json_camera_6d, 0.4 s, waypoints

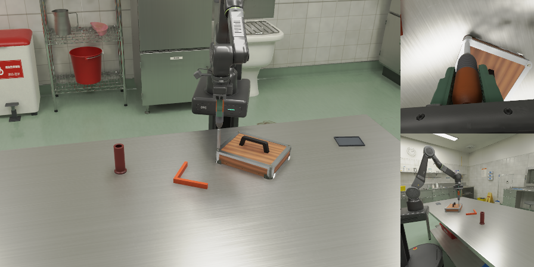R 74 -84 1832, -1 89 46, 9 -46 88, 30. Base. Camera 1005, 1 -88 -47
{"arm": {"position": [0.074, -0.084, 1.832], "rotation": [-0.996, -0.050, 0.080, 0.094, -0.457, 0.885], "gripper": 0.030}, "base": [0.000, 0.000, 0.000]}

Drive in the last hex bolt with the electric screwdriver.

{"arm": {"position": [0.074, -0.080, 1.835], "rotation": [-0.995, -0.054, 0.079, 0.095, -0.462, 0.882], "gripper": 0.000}, "base": [0.000, 0.000, 0.000]}
